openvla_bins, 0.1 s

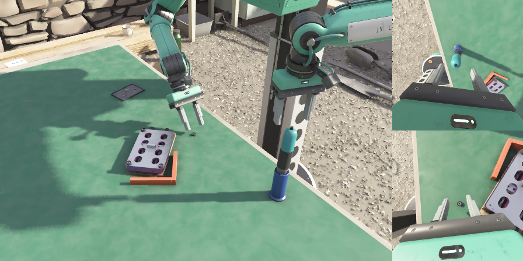R -7 -21 1240, 32 94 11, -83 33 -45, 44. L 229 -33 880, 0 80 60, -97 15 -20, 66. Base. Camera 1527, 0 -80 -59

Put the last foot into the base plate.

128 129 128 128 128 128 102 128 128 128 128 128 128 153 128 128 128
